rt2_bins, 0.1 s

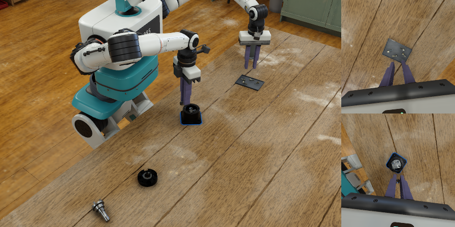R 350 -61 117, 0 -1 -100, 82 -57 0, 13. L 466 361 74, 0 1 -100, -86 -50 -1, 26. Base. Camera 850 -1059 982, -38 67 -64, 87 49 0

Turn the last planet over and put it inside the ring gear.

0 130 136 124 128 128 109 237 128 128 128 128 128 128 203 128 128 128
